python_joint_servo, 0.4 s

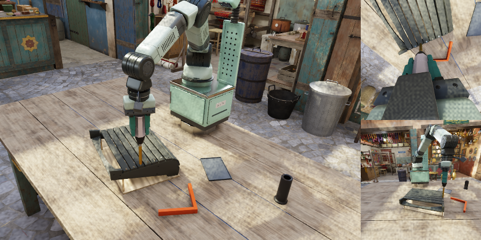R joints -38 46 -24 79 19 60 128, 523 191 248, -1 -2 -100, -89 46 0, 35. Camera 998 838 713, -63 -62 -47, -71 70 5
arm.servo_j([-0.656, 0.807, -0.421, 1.382, 0.332, 1.045, 2.228])
arm.gripper.move(0.035)

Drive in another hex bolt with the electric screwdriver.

arm.servo_j([-0.672, 0.809, -0.438, 1.385, 0.342, 1.048, 2.291])
arm.gripper.move(0.000)
